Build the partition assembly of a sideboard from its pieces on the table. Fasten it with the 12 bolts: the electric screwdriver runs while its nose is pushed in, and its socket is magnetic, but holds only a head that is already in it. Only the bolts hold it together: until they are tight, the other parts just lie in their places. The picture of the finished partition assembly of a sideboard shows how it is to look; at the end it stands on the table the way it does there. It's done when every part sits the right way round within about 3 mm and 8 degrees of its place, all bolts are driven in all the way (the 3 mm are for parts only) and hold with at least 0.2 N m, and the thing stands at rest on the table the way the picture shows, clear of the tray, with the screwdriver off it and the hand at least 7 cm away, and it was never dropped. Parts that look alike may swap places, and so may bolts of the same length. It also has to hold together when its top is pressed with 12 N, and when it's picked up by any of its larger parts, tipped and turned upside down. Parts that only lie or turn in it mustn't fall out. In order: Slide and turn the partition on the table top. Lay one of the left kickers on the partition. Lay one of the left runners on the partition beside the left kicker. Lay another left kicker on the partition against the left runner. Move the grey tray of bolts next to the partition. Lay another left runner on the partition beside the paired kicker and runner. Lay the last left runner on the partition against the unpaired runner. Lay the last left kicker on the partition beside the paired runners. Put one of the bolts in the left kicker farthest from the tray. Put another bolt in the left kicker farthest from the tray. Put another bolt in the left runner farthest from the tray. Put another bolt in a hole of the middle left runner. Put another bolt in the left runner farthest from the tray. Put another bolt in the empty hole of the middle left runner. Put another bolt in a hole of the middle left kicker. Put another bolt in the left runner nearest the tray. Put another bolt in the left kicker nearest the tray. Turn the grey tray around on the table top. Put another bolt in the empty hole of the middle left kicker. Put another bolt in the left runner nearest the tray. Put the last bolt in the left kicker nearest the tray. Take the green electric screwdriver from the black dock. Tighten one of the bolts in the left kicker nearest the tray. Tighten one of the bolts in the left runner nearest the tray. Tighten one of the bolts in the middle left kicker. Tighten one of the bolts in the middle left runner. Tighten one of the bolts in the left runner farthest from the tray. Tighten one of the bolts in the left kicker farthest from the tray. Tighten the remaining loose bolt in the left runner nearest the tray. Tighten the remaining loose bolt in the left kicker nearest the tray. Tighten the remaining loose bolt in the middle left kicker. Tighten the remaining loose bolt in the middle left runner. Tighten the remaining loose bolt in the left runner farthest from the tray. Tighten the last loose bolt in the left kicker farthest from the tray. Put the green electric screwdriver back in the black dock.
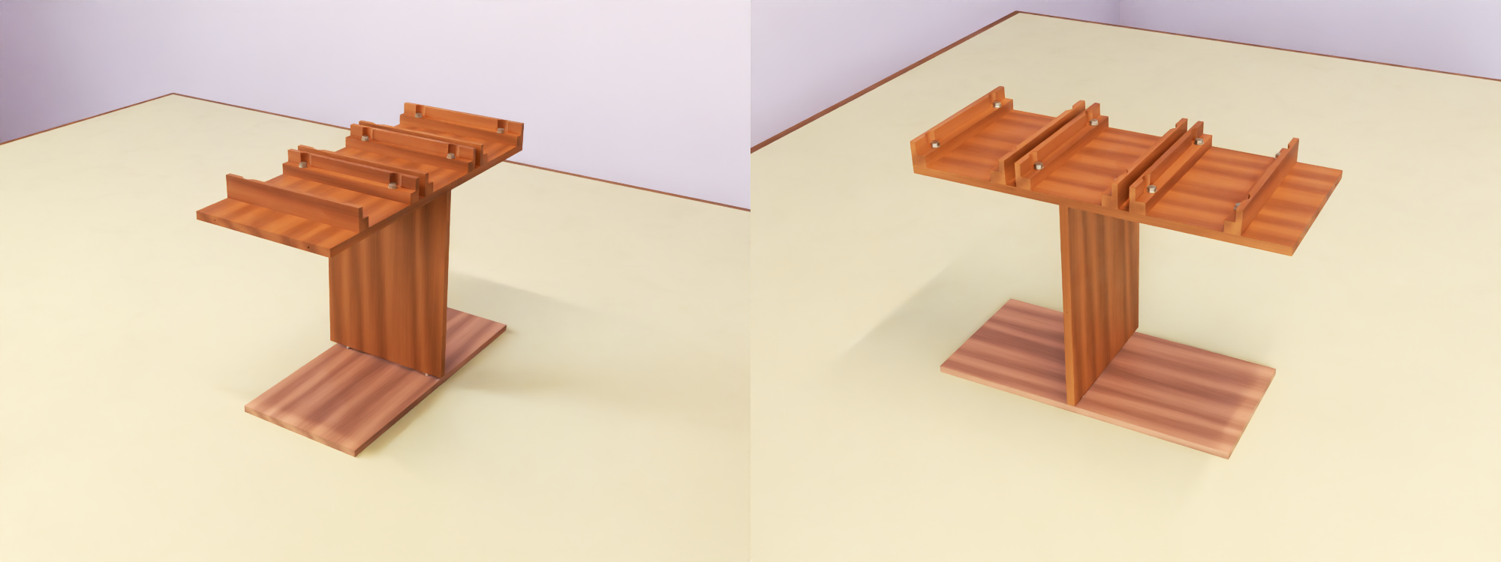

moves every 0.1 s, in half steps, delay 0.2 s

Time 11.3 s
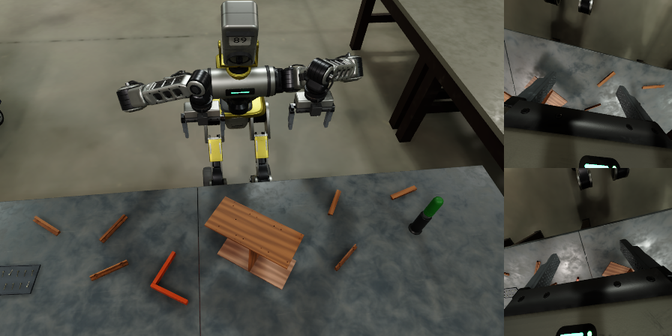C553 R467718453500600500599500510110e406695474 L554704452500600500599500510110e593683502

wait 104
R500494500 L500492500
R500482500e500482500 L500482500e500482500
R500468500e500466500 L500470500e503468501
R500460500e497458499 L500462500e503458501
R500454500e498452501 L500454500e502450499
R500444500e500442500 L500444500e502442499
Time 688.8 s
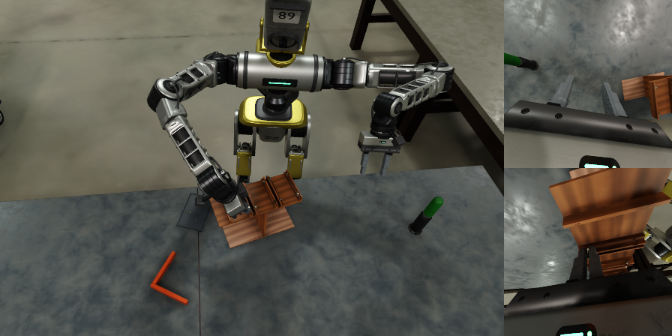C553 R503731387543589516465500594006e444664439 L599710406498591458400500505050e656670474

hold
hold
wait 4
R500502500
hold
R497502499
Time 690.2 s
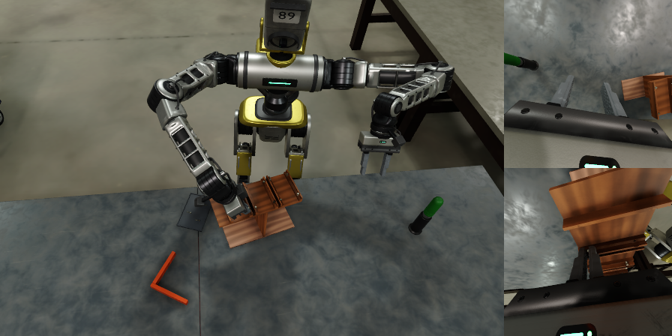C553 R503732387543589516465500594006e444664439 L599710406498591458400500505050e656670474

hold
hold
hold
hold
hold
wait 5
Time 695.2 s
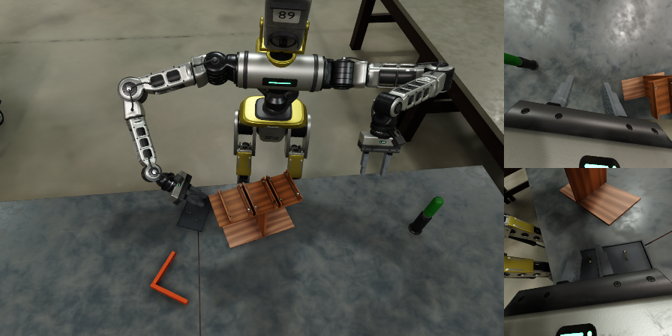C553 R465775422581557485480501402026e405696484 L599710406498591458400500505050e656670474

hold
hold
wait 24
R500502500500498500487
R500506500
R498510501
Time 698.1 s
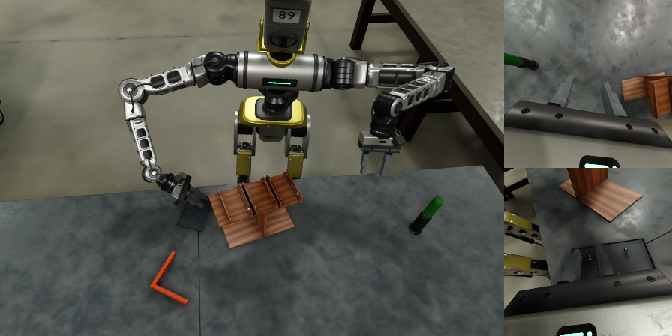C553 R464776423580558484481500402026e405697484 L599710406498591458400500505050e656670474

R498514501
R497514499
R499512498
R502508499
R502506499
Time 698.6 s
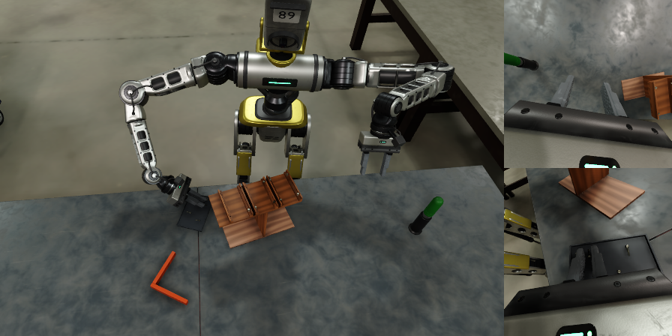C553 R464779423580558485482500402013e405699483 L599710406498591458400500505050e656670474

R500504500
hold
R498502501500498500500
R498502501500498500487
R500502500500500500500
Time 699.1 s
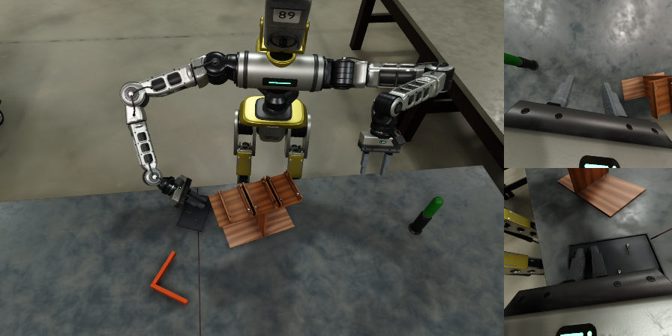C553 R464780423581557485482500402013e406700482 L599710406498591458400500505050e656670474

hold
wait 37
R500498500
R500488500
R502470499498500505500
R503448496496498511500
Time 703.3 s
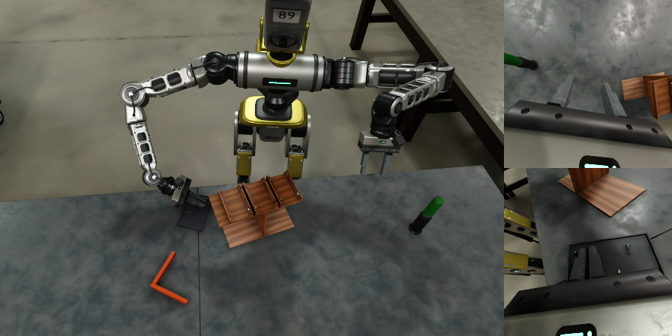C553 R464780423581557485482500402006e406700482 L599710406498591458400500505050e656670474

R506430493494498520500
R509416487492496530500
R511408482490494536500
R511408482488492541500
R509408481489492543500
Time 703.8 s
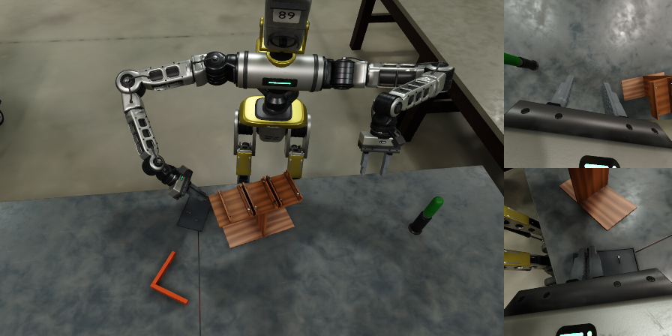C553 R465764421571568484485493401006e403691488 L599710406498591458400500505050e656670474

R506408480490492544500e505466478
R509408481492492544500 Le500502500
R510408480493492543500e516458449
R510414478494490545500
R511424473496490544500
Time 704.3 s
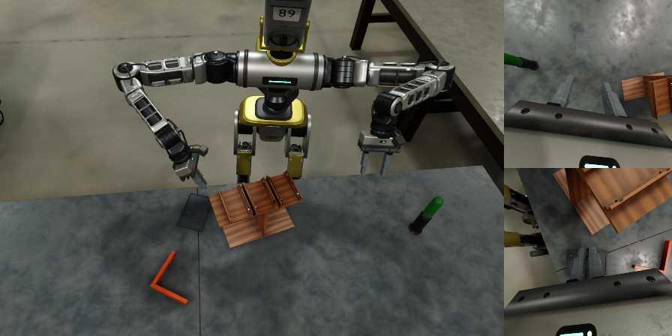C553 R468739416541589480498479402006e404683485 L599710406498591458400500505050e656669474

R522446463498490543500
R534466451500488542500e568442404
R549482440500488542500
R558492431502488543500
R561500427502488543500
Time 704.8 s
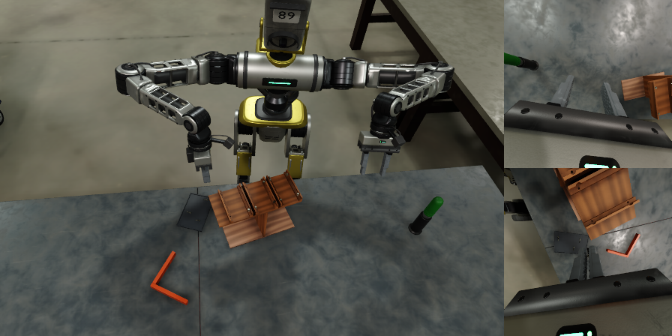C553 R473721407504598480517479404006e415668464 L599710406498591458400500505050e656670474

R560506426504488542500
R554512435504490538500
R544522448503492530500
R529530467501494522500
R513536481501496513500
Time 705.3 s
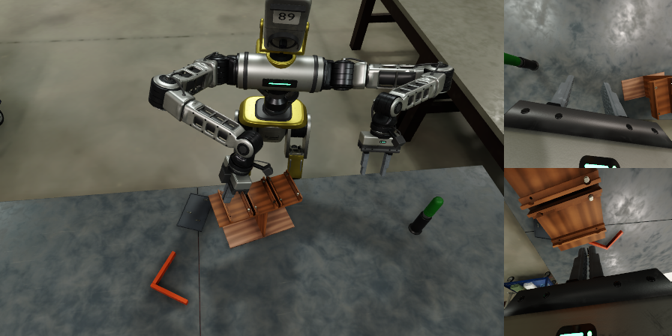C553 R488721388467593482532493406006e448661439 L599710406498591458400500505050e656670474

R503534492
R499526498500498500500
R499514503
R499506503
hold
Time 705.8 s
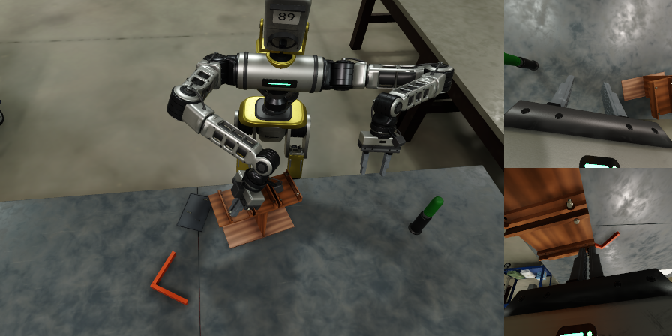C553 R492729382458589482536498407006e458665434 L599710406498591458400500505050e656670474

hold
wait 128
R500502500
R499504503
R497506504
R497506504500502500500
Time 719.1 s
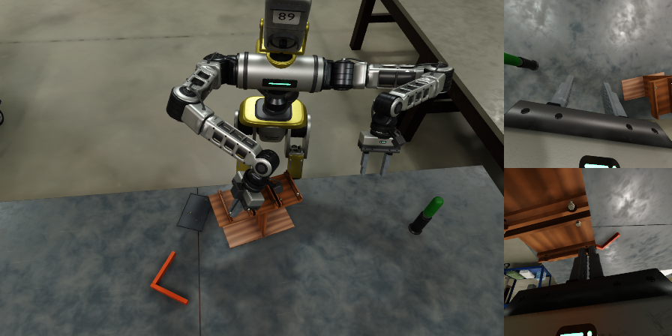C553 R492730383458589482536498407006e458666434 L599710406498591458400500505050e656670474

R498506501
R500506500
R500506500
R500508500
hold
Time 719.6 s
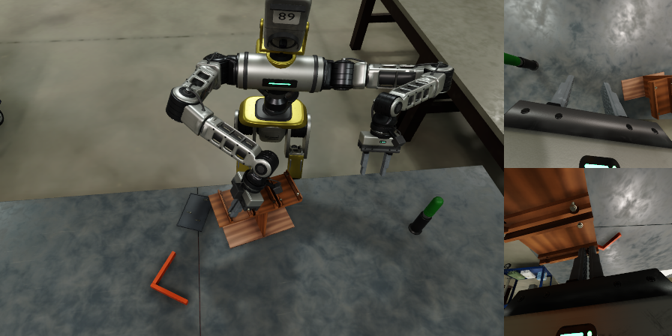C553 R492731383458589482535498406006e457666434 L599710406498591458400500505050e656670474

hold
hold
hold
hold
hold
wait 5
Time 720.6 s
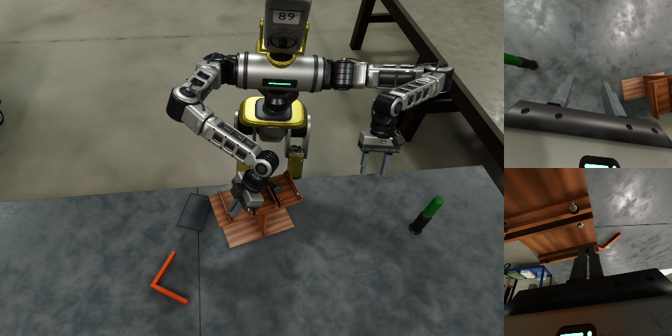C553 R492731383457589482535498406006e457666434 L599710406498591458400500505050e656670474

hold
hold
hold
hold
hold
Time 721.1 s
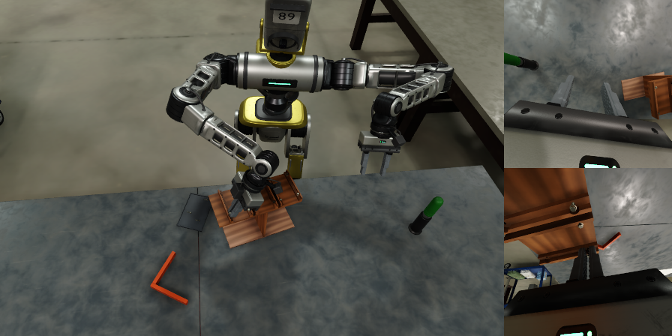C553 R492731383457589482535498406006e457666434 L599710406498591458400500505050e656670474

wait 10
R500506500
R501502502
R500500500
hold
R499502498
R501502497
R501504497
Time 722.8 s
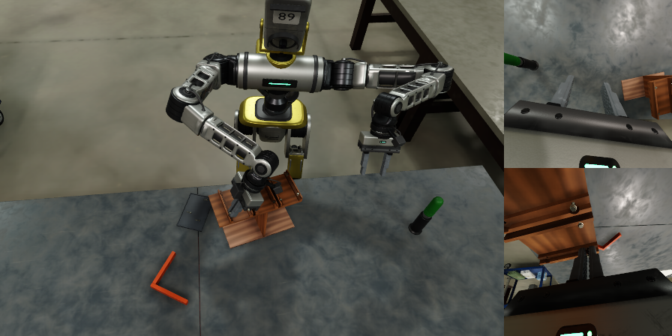C553 R492731383458589482535498406006e457666434 L599710406498591458400500505050e656670474

hold
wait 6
R500502500
hold
R500504500
hold
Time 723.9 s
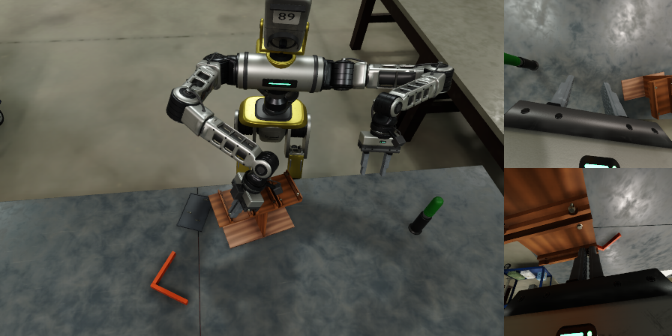C553 R492732383458589482535498406006e458667434 L599710406498591458400500505050e656670474

hold
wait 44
R500502500
hold
R500502500500500500514
R500500500500500500507
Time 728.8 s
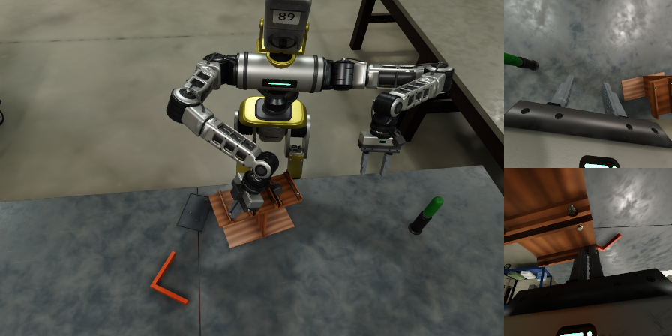C553 R492732383458589482535498406006e458667433 L599710406498591458400500505050e656670474

hold
R500500500
hold
R500498500
R500494500
R498482501
R495466503497502499500
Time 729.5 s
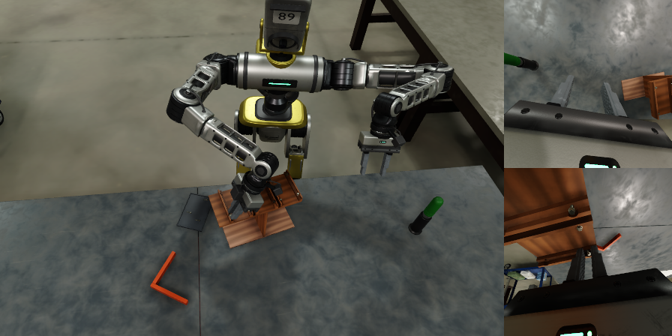C553 R492732383458589482535498406013e458667433 L599710406498591458400500505050e656670474

R487460510494510496500
R474462519491522491500
R457474531484536485500e442476527
R439486544480550481540
R429494551476560476540
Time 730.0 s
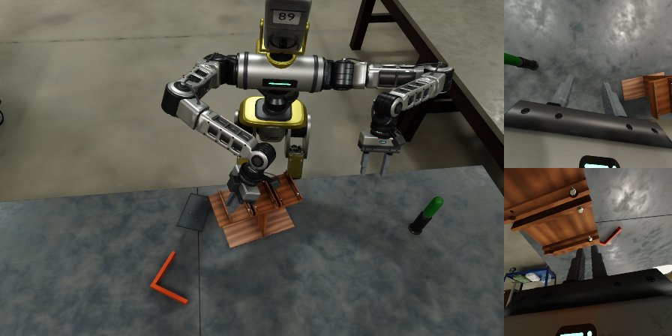C553 R489724385459590482527493404013e453663436 L599710406498591458400500505050e656670474

R428496554475564474540
R428494554477566475540
R424496555479566474540
R428504554481566474519
R437512549484566475500
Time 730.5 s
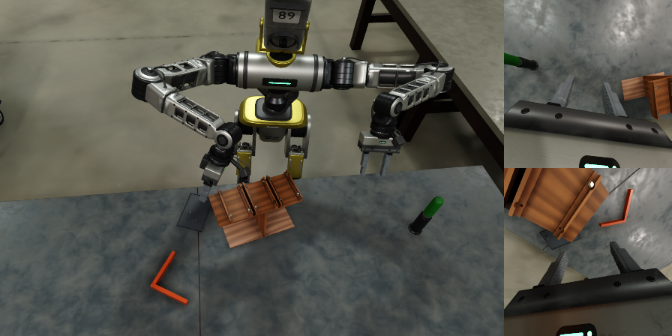C553 R470722399469593481470472409091e429661451 L599710406498591458400500505050e656670474

R452528538484568475500e449528561
R465552525485568474500
R481574516488568475500
R493590510488568475500
R503596505490568474500
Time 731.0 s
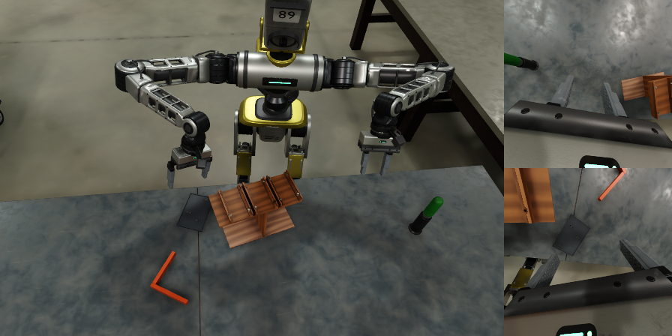C553 R455728410481596480416474452110e411669469 L599710406498591458400500505050e656669474

R506598499493566475500
R505590496494558478500e501526493
R501576497494544483500
R500554500497528488500
R499536503499514494500
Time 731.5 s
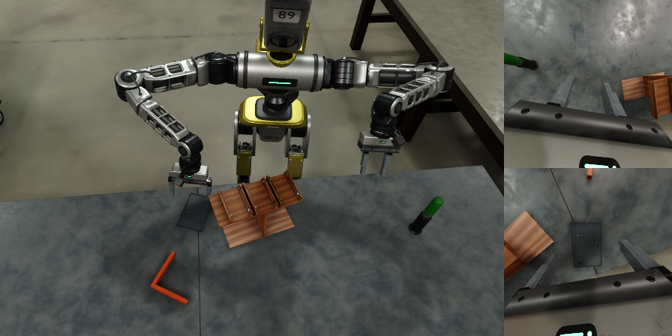C553 R455754411492598481401494512110e409680470 L599710406498591458400500505050e656670474

R501520502
hold
hold
hold
hold
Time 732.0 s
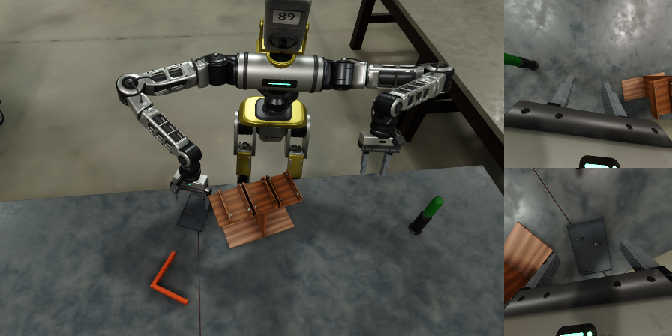C553 R455762411495598480403500525110e409683470 L599710406498591458400500505050e656670474

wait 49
R500506500
R500516500
R498532501
R499552503
R501564506
R502562508
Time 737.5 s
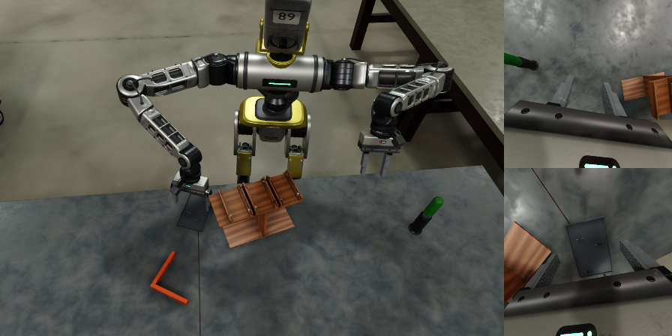C553 R455766411495598480403500525110e410684469 L599710406498591458400500505050e656670474

R501550506e507514488
R502534504
R503520501
R503512501
R500508500
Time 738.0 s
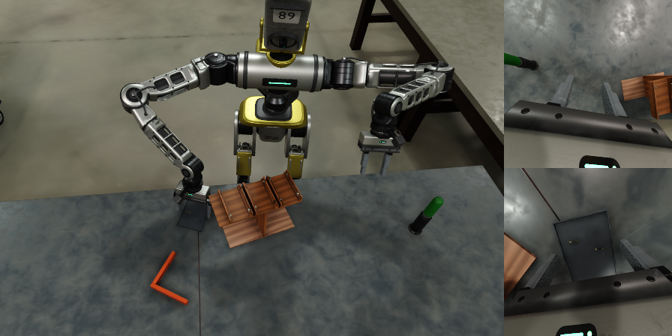C553 R455780413495598480403500525110e412689465 L599710406498591458400500505050e656670474

hold
hold
R500500500500500500460
R500500500500500500460
R500500500500500500490
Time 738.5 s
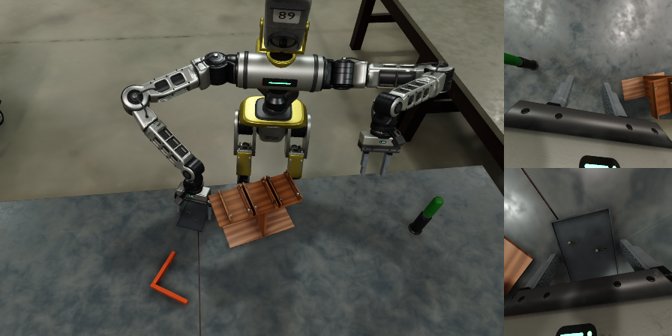C553 R455782413495598480403500525110e412690465 L599710406498591458400500505050e656670474

R500500500500500500490
R500500500500500500490
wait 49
R500498500
R498494501
R500488500
R503480501
R502472499
R498466501500498500500
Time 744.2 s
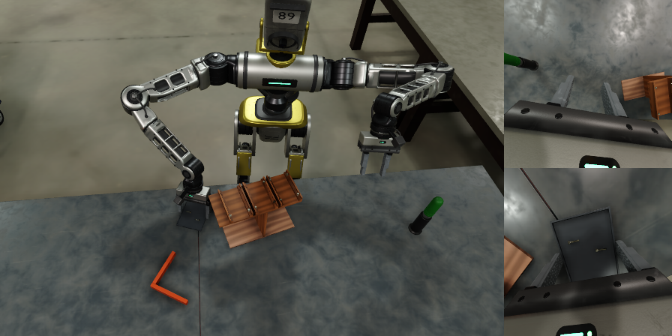C553 R455782413495598480403500525096e412690465 L599710406498591458400500505050e656670474

R495468504501492502500
R492474506501484502500
R487480506504476503500
R483484506506470504500
R479488507507462506500
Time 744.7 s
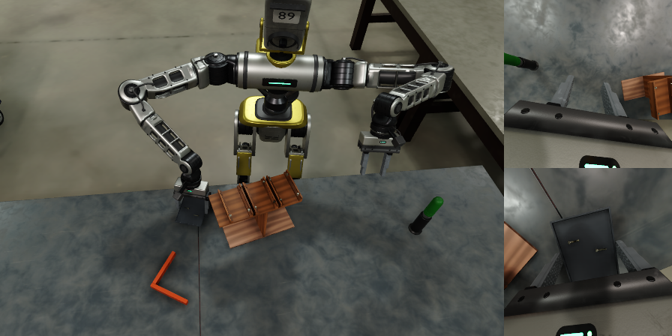C553 R454775414495598480401499516096e410688468 L599710406498591458400500505050e656670474

R477492508507454506500e494488511
R476494509507450506500
R476492509507450506500
R475494514510450507500e491508519
R476494511509448505500
